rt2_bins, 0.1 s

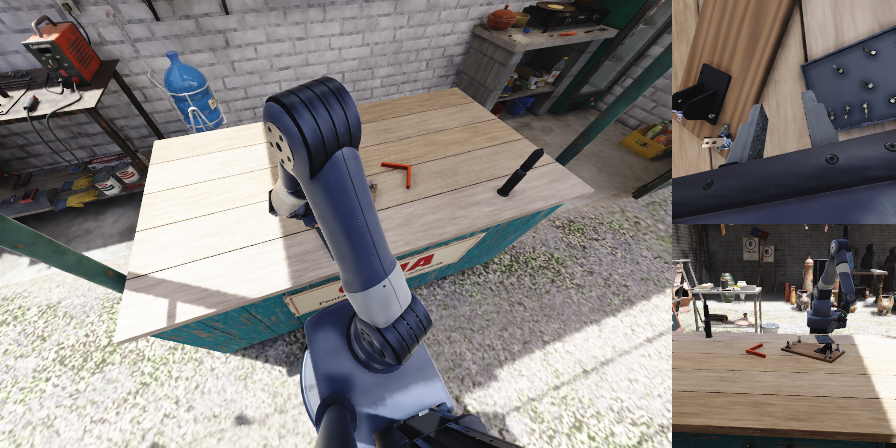R 484 29 842, 31 -53 -79, -95 -16 -27, 36. Base. Camera 9 132 1469, 54 -18 -82, -31 -95 0

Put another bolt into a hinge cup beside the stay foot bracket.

0 123 127 126 117 129 137 171 128 128 128
